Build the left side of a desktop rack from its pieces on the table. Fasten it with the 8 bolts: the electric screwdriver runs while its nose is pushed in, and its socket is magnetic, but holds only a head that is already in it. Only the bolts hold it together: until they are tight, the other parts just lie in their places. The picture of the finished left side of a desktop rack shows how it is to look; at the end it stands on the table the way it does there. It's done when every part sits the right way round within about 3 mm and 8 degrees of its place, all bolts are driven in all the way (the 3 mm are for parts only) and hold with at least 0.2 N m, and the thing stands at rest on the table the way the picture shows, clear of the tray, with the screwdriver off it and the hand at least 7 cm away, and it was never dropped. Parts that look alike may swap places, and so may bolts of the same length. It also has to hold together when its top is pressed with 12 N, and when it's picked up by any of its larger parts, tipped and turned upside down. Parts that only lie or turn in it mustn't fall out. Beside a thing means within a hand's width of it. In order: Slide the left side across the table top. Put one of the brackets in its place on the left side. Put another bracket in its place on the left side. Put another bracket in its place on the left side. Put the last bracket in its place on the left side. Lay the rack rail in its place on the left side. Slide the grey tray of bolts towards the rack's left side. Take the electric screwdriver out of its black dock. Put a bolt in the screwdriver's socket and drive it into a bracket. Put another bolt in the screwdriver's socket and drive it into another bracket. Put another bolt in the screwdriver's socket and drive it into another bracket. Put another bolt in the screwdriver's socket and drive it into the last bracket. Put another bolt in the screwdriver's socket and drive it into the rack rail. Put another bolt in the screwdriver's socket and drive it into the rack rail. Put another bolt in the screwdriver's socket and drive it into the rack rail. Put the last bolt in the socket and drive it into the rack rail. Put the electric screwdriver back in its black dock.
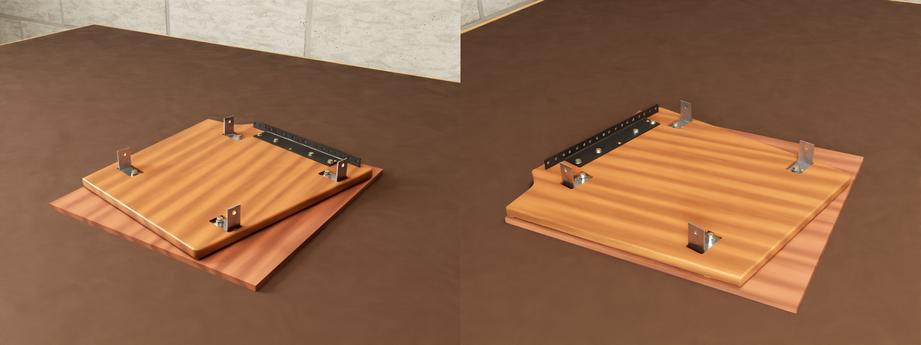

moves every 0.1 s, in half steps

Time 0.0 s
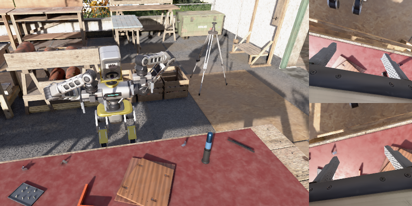C532 R417680515500600500598500519110e355658531 L484673555500600501598500520110e526636610

hold
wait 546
R500496500 L500496500
R500484500e500484500 L500484500e500484500
R500470500e500470500 L500470500e500468500
R500460500e498458500 L500460500e502456500
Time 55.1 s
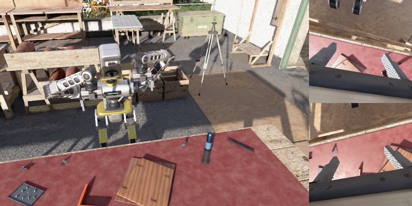C532 R417675515500600500598500519110e355654531 L484668555500600501598500520110e526632610

R500452500e498450500 L500452500e502448500
R500442500e500440500 L500442500e502440500
R500436500e500434498 L500436500e502432500
R500432500e497430495 L500434500e506424499
R500434500e496428491 L500434500e510418498
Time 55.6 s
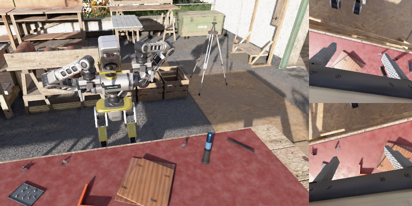C532 R417658515500600500598500519110e355639533 L484651555500600501598500520110e525619610

R500438500e493430487 L500438500e514416497
R500444500e492434483 L500444500e518416498
R502454500e489442480 L500454500e520422498
R502466500e489452478 L500466500e522430497
R500478500e489466478 L500480500e524444497
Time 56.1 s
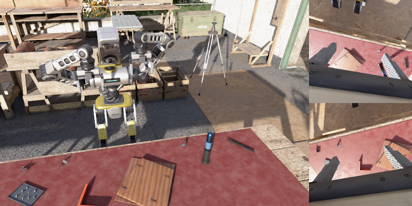C532 R417646515500600500598500519110e356626533 L484639555500600501598500520110e524606610

Re490480482 L500492500e520462496
hold
hold
hold
hold
hold
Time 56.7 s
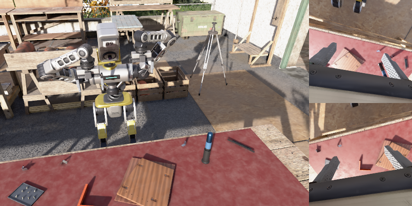C532 R417645515500600500598500519110e355623531 L484638555500600501598500520110e526602610

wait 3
B500500499
R498500500 L498500498 B501500494
R490500502500504500500 L494500493500504500500 B502500484
R478500501500506500500 L487500487500506500500 B504500473
R470500503500508500500 L480500484500508500500 B505500462
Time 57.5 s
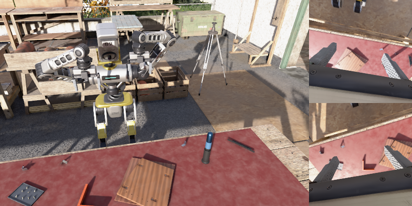C532 R410645515500600500599500513110e349624534 L480638550500600501599500513110e525601603

R468500505500510500500e468496511 L478498483500508500500 B506500453
R469498507500508500500 L478498484500508500500 B507499445
R471498509500508500500 L479500488500508500500 B508499438
R475502508500508500500 L481502488500508500500e492504475 B509500431
R479500509500506500500e483498516 L484500491500508500500e497510470 B510500426
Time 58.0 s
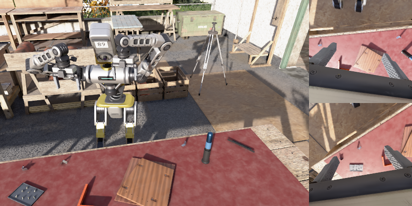C532 R382645520500600500599500483110e327624552 L459638533501600501599500484110e516599573

R485498507500504500500 L487500495500506500500e498510472 B510499423
R487498507500504500500 L487500497 B510499421
R489500507 L491500498500502500500e498506484 B510499421
R497500503500502500500 B510499422
B510499425
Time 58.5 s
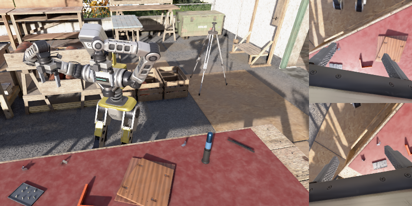C532 R353645533500600500588500452110e311624582 L430638520501600501588500453110e497601538

R505500497500498500500 L504498501 B510500429
R509500494 L509498502500498500500e508494517 B509500435
R511500487502496500500 L514500499500496500500 B507500442
R511498485500494500500 L516500500500494500500e515494519 B506499450
R513498483500494500500 L518500500500492500500 B505499458
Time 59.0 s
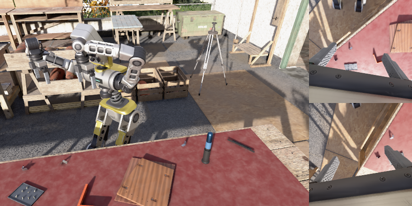C532 R338645545500600500576500435110e308623602 L411638517501600501576500435110e480600521

R514500480500492500500 L522500497500492500500e522498514 B505500468
R517500476500492500500 L525500494500492500500 B503501479
R520500471500490500500 L529500493500490502500 B501500490
R521500473500490500500 L530500497500490500500
R514500478500492500500e508504472 L524500499500492500500
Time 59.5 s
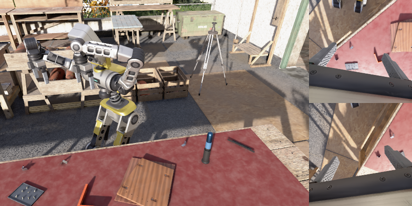C532 R338645544500600500577500436110e310622602 L411638516501600501577500436110e480601518

R509500486 L514500499
R506500490500498500500 L508500498500498500500
R502500498
hold
hold
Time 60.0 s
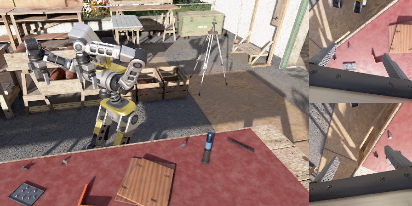C532 R339645542500600500578500438110e311623599 L413638516501600501579500438110e482601518

hold
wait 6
L502500498
L505500493500498500500
L509500486498494502500
L516500478497492505500e520506506
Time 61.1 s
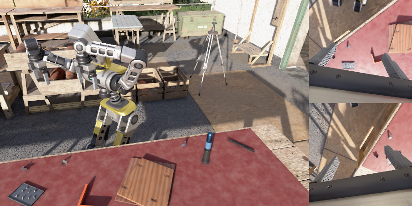C532 R339645542500600500578500438110e311623599 L414638514500600500580500440110e483602518

L524500470497490505500
L530502462497488505500e532512505
L536504453497486507500e539516508
L542508450495484507500
L549512446495480507500e546528506
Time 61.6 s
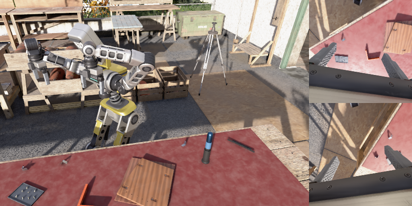C532 R339645542500600500578500438110e311623599 L423639503494600497586504450110e493607519

L557518442498480509500e551532509
L561522441500482508500e553538507
L563532443500482508500e552546503
L563542445502482508500e551552501
L562552447504484507500e547558498
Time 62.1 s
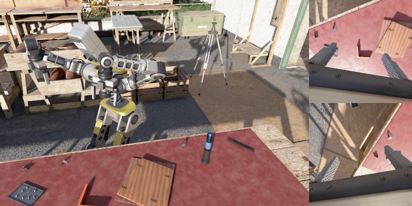C532 R339645542500600500578500438110e311623599 L441648487486599496594512467110e507618520

L556562450504486507500e542564495
L550572456506490507500e537570492
L539580463508494506500e530572487
L526586470509498504500
L513592477509504502500
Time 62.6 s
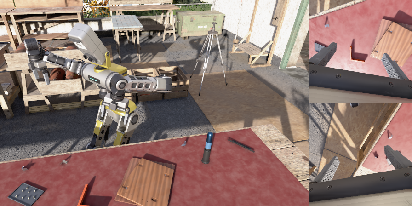C532 R339645542500600500578500438110e311623599 L451669476480598502594520474110e516638517

L498594482509508502500e504572472
L485592487506512501500e495572468
L472590496506516499500e486568464
L461586501506520499500
L452578505503522497500
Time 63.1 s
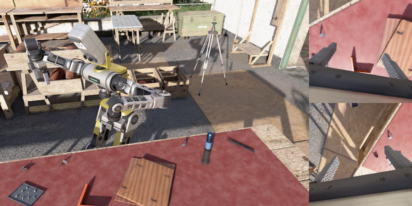C532 R339645542500600500578500438110e311623599 L444694474480597512590523462110e514656508

L447572510501524496500e464550461
Re500500500 L443564513497528495500e461536464
L442556515495530495500
L438550516492532494500e450526460
L442542517492530494500e451512464
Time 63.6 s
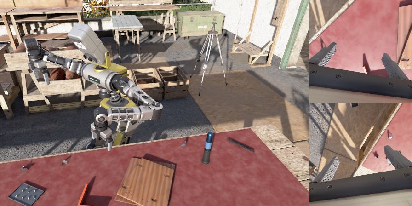C532 R339645541500600500578500438110e311623599 L430709478488598513579517441110e502668498

L451536517492526494500e456508469
L456530516492526494500
L460522513490524494500e460502476
L466520512490522494500
L471516509490520494500e467496483
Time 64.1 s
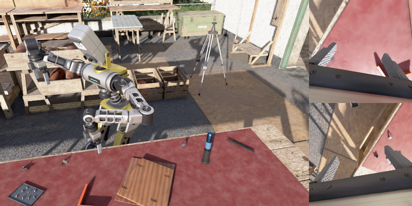C532 R339645542500600500578500438110e311623599 L418717482498600506562506422110e491669491

L477514509492516494500
L483508506493512495500e479494490
L487506505495510497500
L490504502498506498500
L496504501498502500500
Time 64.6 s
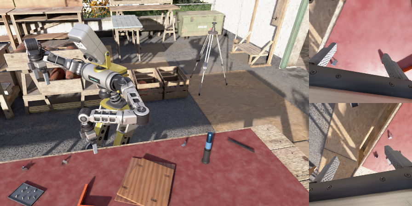C532 R339645542500600500578500438110e311623599 L414719483501600501554500416110e485669488

hold
L500498500500500500500
hold
L500500500
hold
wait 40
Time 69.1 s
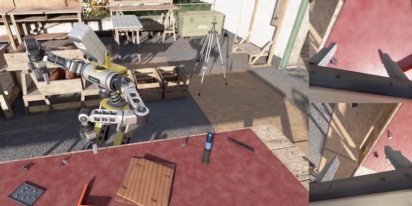C532 R339645542500600500578500438110e311623599 L414719483501600501554500416110e485669488

R500506498500498500500 L503500497500496500500
R497516497500496500500e497502505 L511502493498486500500
R492532494500492500460e494502510 L523504485498470502500
R490552492500486500460e491502516 L537506475497452503500
R487570489500480500460e489504517 L550508466495434503500
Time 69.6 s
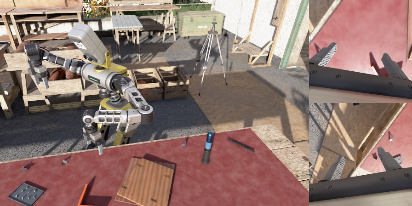C532 R337654540500600501583500444070e310624601 L420720479500600498576499435110e490668490

R485584487500478500460 L560510458495422505500
R485592487500476500460e480536502 L565508452495414507500
R484596485500474500460 L567508450496412509500
R484594483498474500489 L567508452494412510500
R484594483498474500500 L566508454494412512500
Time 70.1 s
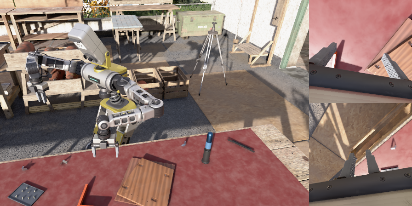C532 R334677536500600500593500463026e305633601 L436722467497600492600503502110e505665499

R482594484500474500500 L566508454497412513500
R484592483500476500500 L565510452499412513500
R484592485500476500500 L565510452499412515500
R484594485500474500500 L567508452498414517500
R485592487498476500500 L568508454498414517500
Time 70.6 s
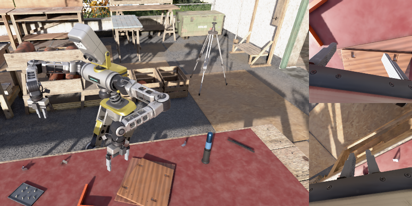C532 R329705532500600501599500489026e302647598 L456725453492599485558517580110e513660508

R487584489498478500500 L568510456500414518500
R490568490500482500500 L568510456501414520500
R494544493500488500500 L568510456501414520500
R495524497 L568508454501414522500
R498510498498498500500 L568506454501414524500e506502509
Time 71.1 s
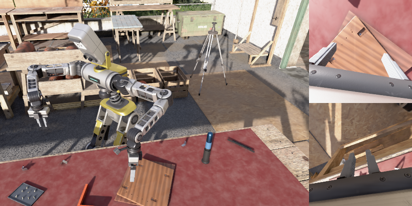C532 R327719530500600500600500501026e301655597 L474727441489597478478519596110e517657513

Re500496500 L569506454503414524500
L568508454504416526500e500504500
L564508455502420526500
R500500500 L559508460503428522500
L546504467502444518500
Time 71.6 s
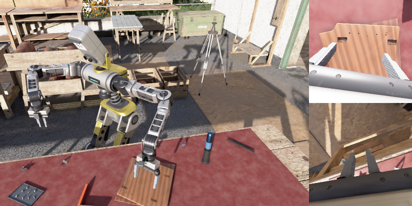C532 R327719530500600500600500501026e301655597 L492729429486595471416505555110e517658513

L530504479501462514500
L518502490502478508500
L507500496
L502500498500498500500
hold
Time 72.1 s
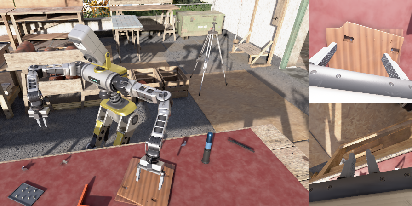C532 R327719530500600500600500501026e301655597 L495729427486594470409499542110e517659512

hold
hold
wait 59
L495502495
L486506485
L476514468500502500500
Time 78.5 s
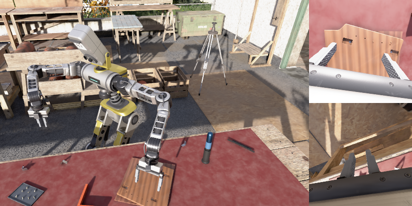C532 R327719530500600500600500501026e301655597 L493730425486594470409500542110e516660510

L468522450
L462526441500502500500
L460526439500504498500
L463526447
L469530456498502500500
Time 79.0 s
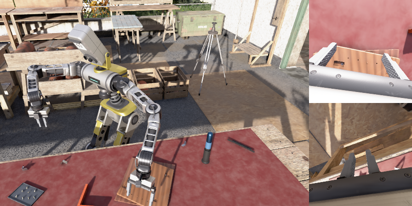C532 R327719530500600500600500501026e301655597 L484737411485595471411500545110e501670497

L481536469
L490538484
L497534495
L502528500
L503524503
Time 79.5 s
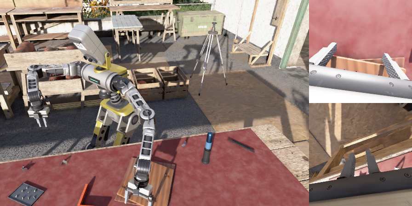C532 R327719530500600500600500501026e301655597 L481746407485594470411500545110e493676493

L504516507
L504508509
L507502511
L504500509
L502500508
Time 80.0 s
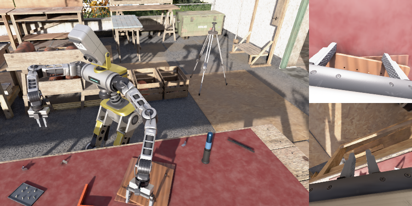C532 R327719530500600500600500501026e301655597 L482748409485594470411500545110e496676495

L505500511500498500500
L511500520502496500500
L515502531502494500500
L518502541502492500500
L517502547502492500500
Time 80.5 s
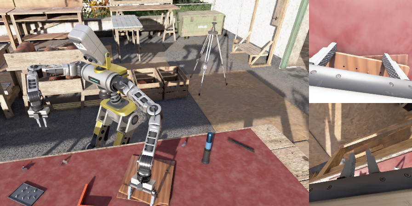C532 R327719530500600500600500501026e301655597 L485748416486594469409500541110e503672499

L518504553502490500500
L519504555502490500500
R500500500 L519504557502490500500
L517504558504490499500
L513504559504490499500
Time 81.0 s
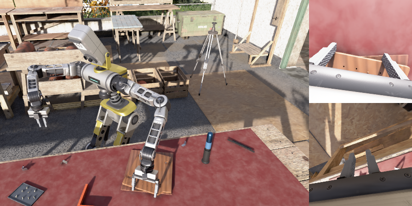C532 R327719530500600500600500501026e301655597 L489748430490594468406501533110e513663508

L511504559502490502500
L513502559502490502500
L514502560504490501500
L513502559502488502500
L510502555502488500500e514476527
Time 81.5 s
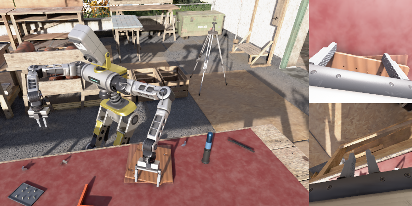C532 R327719530500600500600500501026e301655597 L493748444492594467403501524110e519654515

L508504552502490500500
L506502546502492502500
L507502539502494502500
L504504528502494502500
L502504520
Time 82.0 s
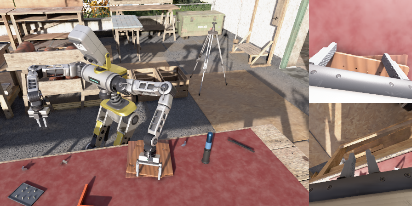C532 R327719530500600500600500501026e301655597 L494748453494594466402501519110e521649520

L503502512
L501500506
L500490500
L499474496502498500500
L499458494
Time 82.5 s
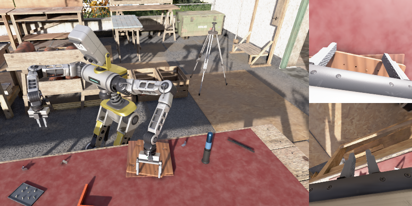C532 R327719530500600500600500501026e301655597 L494745453494594467402501519110e521647522

L499450496
L500454498
L500464498
L496478501502504498500
L495488503501514496500
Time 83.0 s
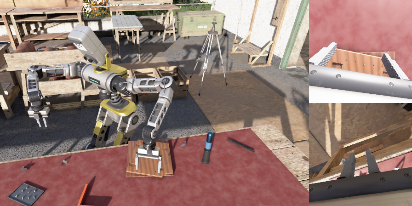C532 R327719530500600500600500501026e301655597 L493734453495595468402502521110e522643526

L487494507500530490460e505504503
L476494514500548484460
L468492522503564479460
L465490526504576474460
L461488527503582475460
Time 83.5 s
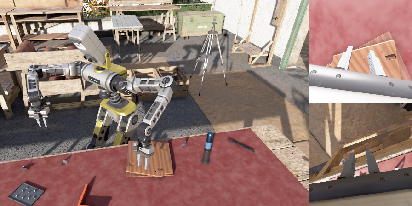C532 R327719530500600500600500501026e301655597 L486732458495596473430516569028e522643526

L463488527503584475488
L463488527503584475500
L461488527505586476500
L461488527505586478500
L461488527506586480500e498510492
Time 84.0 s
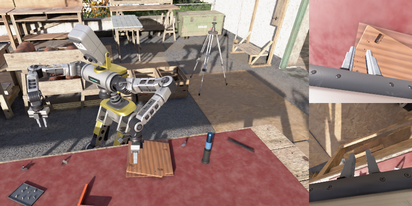C532 R327719530500600500600500501026e301655597 L477729465497598479497521598026e521642524

L461488527506586482500
L461488527505586485500
L463488527505586485500
L461488527507588484500
L461488527507588486500
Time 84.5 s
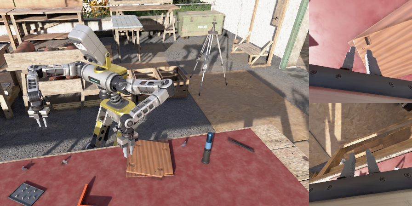C532 R327719530500600500600500501026e301655597 L465725473498599488578509562026e520645521

L460488530506588488500
L460488530506588490500
L459486528506588490500
L461486527506588492500
L461488527509588494500
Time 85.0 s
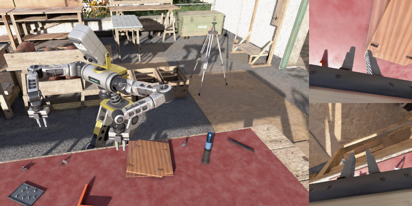C532 R327719530500600500600500501026e301655597 L454721481499600496599500484026e518651515

L465488524507582494500
L468488520505574497500
L473490516505558497500
L480494513504540499500
L490498509502522500500
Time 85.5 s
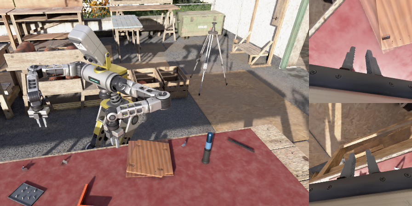C532 R327719530500600500600500501026e301655597 L447719485501600501576500435026e514658509

hold
hold
L500500500500500500500
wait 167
R502500498 L502500500 B500500507
R508500488500496500500 L513500503500496500500 B500500519
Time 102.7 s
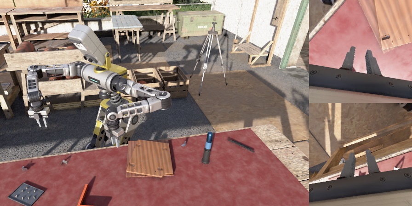C532 R328719528500600500600500503026e301655596 L449718486501600501576500435026e515658510

R521500475500492500500 L530502507500492500500 B500500534
R530500469500490500500 L543500511500490500500e523458540 B500500547
R533500466500488500500 L546500514500488500500 B500500557
R532500470500490500500 L540500515500490502500 B500500565
R528500477500492500500 L533502517500492500500 B500500571
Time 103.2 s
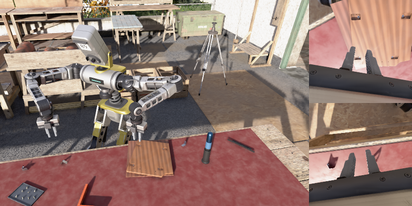C532 R350719506500600500596500529026e310655566 L478719497500600501590500457026e534648539

R521500485500494500500 L523500513500494500500 B500500573
R514500491500496500500 L514498509500496500500 B500500572
R505500497 L505498503 B500500568
R495500503 L495500497 B500500561
R483500508498504500500 L485500489502504500500 B500500551
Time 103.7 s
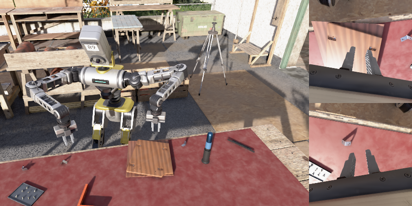C532 R382719489500600500582500557026e326656537 L506719519500600501599500487026e545645574

R472500511500508500500 L479500480502508500500 B500500539
R462500513500510500500 L473500471500510500500 B500500525
R456500514500510500500 L468500466500510500500 B500500511
R454500514500512500500 L466500467500510500500
R462500513500510500500 L471500472500510498500
